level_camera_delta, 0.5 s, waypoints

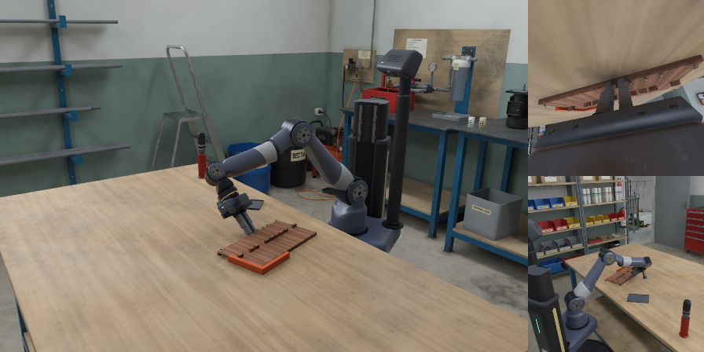R -44 638 1435, 53 74 -41, 61 0 79, 11. Base. Camera 660, 0 30 95, 100 0 0

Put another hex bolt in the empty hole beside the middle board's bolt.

R493477499
